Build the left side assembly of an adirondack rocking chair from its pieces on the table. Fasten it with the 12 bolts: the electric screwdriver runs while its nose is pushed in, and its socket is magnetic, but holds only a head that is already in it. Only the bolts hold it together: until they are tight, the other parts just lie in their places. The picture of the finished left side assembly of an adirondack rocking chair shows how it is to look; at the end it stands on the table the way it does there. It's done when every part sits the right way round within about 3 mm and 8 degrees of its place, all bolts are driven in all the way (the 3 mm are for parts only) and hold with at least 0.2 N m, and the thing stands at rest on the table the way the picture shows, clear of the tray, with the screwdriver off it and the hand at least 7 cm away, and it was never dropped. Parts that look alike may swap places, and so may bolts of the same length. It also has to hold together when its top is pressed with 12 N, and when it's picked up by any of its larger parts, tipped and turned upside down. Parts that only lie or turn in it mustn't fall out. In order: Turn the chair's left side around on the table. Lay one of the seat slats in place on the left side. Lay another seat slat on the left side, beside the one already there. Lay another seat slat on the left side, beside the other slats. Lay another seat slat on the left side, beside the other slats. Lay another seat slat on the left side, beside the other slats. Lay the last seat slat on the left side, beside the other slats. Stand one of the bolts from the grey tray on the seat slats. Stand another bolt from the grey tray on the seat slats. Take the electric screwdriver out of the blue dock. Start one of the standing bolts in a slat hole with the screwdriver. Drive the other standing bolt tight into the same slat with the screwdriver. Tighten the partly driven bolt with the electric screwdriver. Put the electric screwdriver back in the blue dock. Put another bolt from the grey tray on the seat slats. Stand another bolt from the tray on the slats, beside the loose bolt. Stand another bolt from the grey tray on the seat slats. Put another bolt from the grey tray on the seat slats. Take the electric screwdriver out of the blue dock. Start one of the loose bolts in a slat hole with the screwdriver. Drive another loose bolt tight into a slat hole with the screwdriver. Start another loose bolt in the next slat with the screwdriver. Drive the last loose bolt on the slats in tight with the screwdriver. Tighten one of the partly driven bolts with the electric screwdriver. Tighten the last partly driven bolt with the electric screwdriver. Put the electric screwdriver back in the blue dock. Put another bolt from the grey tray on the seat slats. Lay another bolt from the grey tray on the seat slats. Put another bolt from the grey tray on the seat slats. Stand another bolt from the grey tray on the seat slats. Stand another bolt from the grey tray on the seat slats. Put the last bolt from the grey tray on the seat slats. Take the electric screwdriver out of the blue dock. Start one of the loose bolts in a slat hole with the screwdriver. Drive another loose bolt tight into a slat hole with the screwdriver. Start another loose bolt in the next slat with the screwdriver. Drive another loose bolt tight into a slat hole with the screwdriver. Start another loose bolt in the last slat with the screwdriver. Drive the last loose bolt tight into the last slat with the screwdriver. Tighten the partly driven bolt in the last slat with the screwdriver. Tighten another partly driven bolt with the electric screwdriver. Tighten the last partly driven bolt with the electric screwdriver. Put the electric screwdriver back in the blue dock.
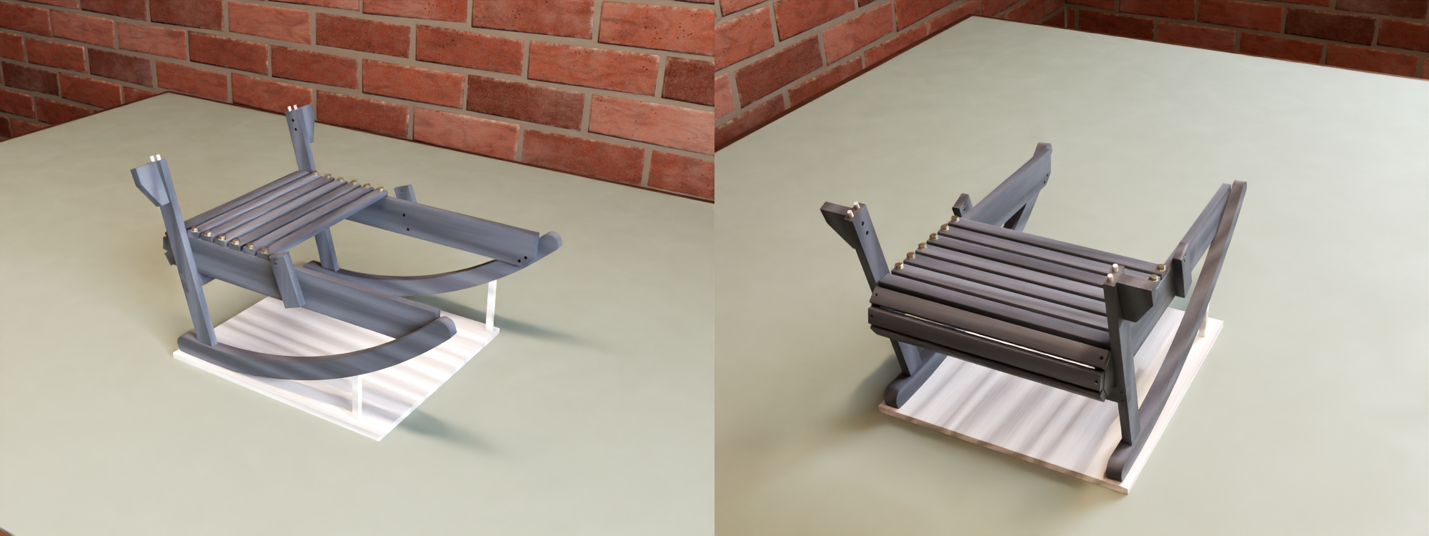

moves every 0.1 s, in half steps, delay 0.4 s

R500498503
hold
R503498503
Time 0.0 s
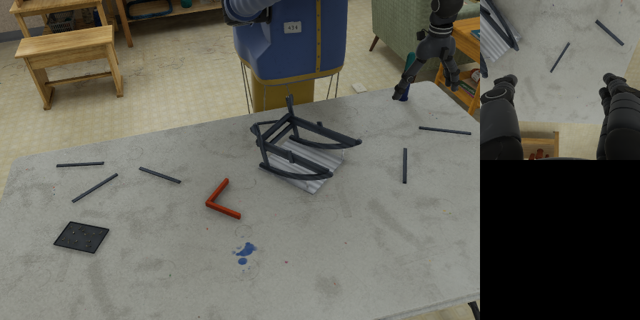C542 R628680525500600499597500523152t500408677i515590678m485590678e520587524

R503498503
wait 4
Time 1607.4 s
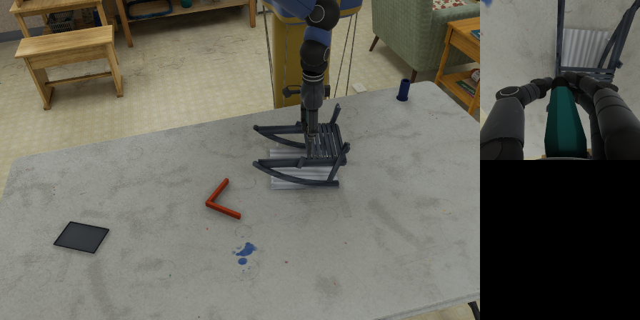C542 R540698504501600502502498600017t500477676i515515677m485519677e474576584

hold
hold
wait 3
R501496501
R500494500
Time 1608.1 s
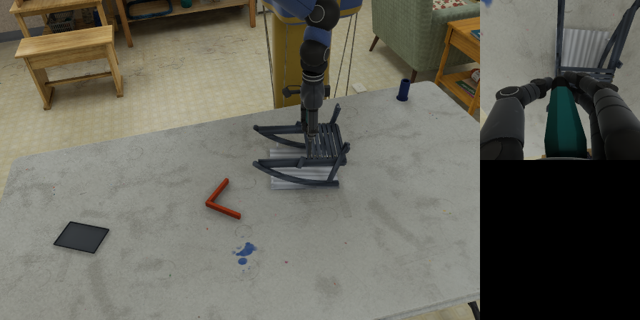C542 R540698504501600502502498600017t500477676i515515677m485519677e474576584

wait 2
R503494503
hold
R503496503
hold
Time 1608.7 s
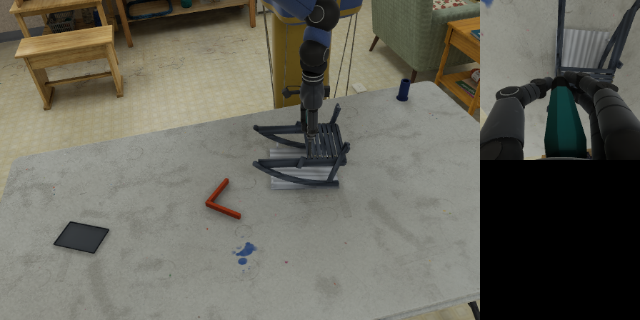C542 R539698504501600502502498600017t500477676i515515677m485519677e475576584

hold
R503496503
hold
hold
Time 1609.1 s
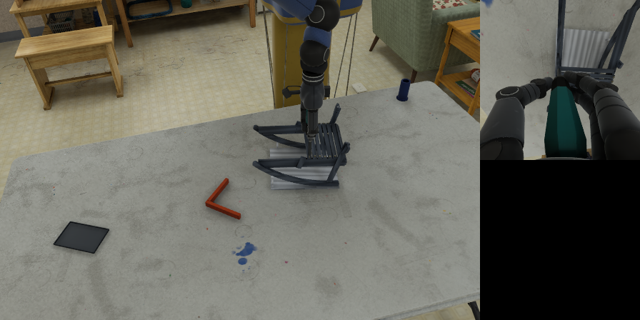C542 R539698504501600502502498600017t500477676i515515677m485519677e475576584

R500494503
hold
hold
hold
hold
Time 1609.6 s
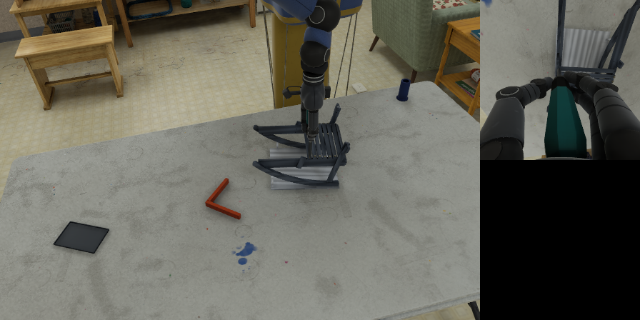C542 R540699504501600502502498600017t500477676i515515677m485519677e475576584

hold
hold
hold
hold
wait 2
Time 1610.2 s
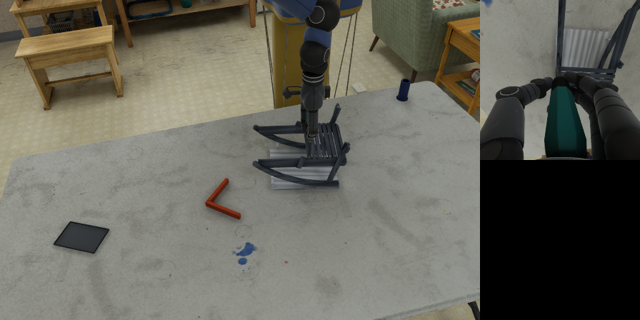C542 R540699504501600502502498600017t500477676i515515677m485519677e475576584

hold
R502496504
hold
R502498504
hold
R503496506
hold
R503494506
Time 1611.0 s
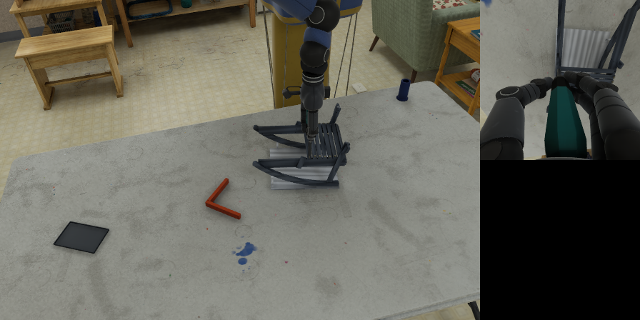C542 R540699504501600502502498600017t500477676i515515677m485519677e475576584

Rt500520492
hold
R503496503
R503498503
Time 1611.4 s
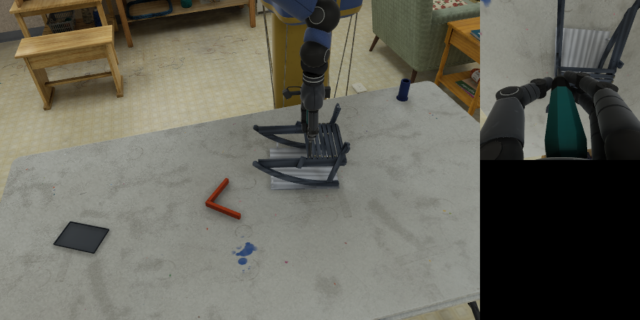C542 R540699504501600502502498600017t500477676i515515677m485519677e475576584

R504500501
R503500503
hold
hold
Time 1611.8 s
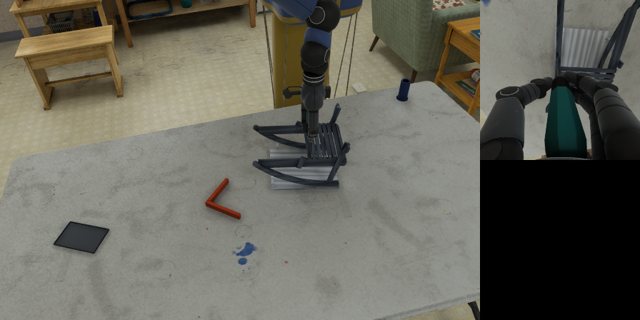C542 R540699505501600502502498600017t500477676i515515677m485519677e475576584

R502498504
hold
R499500504
R500500503
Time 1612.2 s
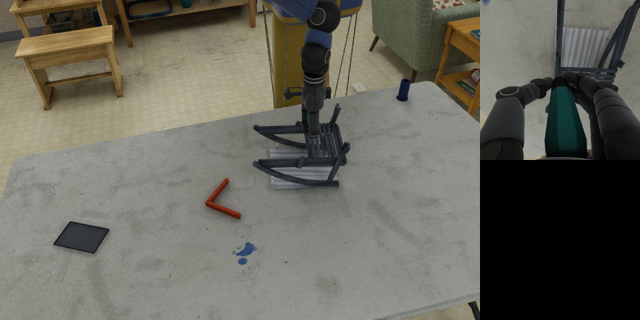C542 R540700505501600502502498600017t500477676i515515677m485519677e475577584

hold
R501500501
hold
R501500501
hold
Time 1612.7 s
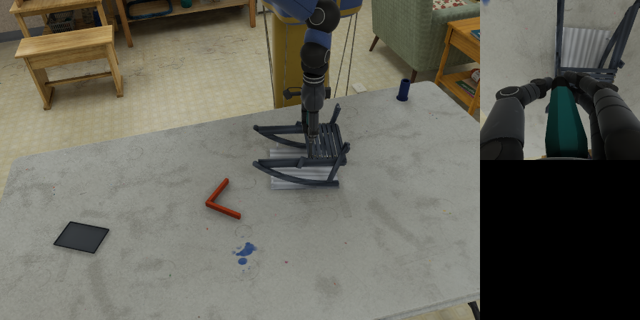C542 R540700505501600502502498600017t500477676i515515677m485519677e474577584

R502498504
hold
hold
hold
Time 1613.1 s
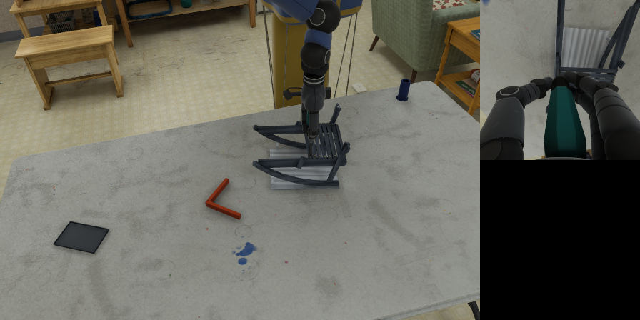C542 R540700504501600502502498600017t500477676i515515677m485518677e475577584

hold
hold
hold
hold
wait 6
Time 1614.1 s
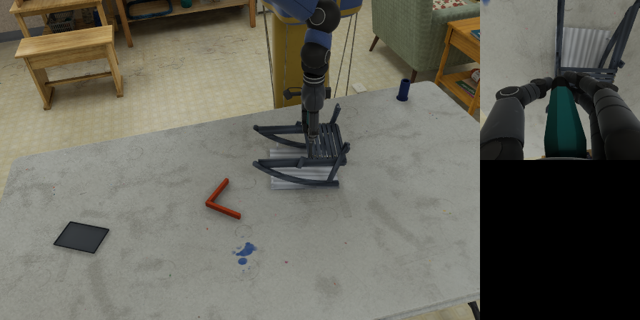C542 R540700505501600502502498600017t500477676i515515677m485518677e475577584

hold
hold
hold
hold
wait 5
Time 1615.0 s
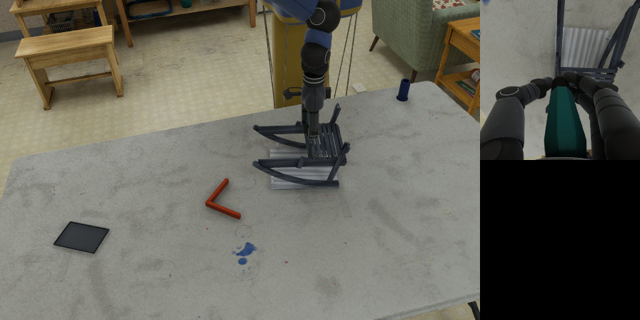C542 R540700505501600502502498600017t500477676i515515677m485518677e475577584

hold
hold
hold
hold
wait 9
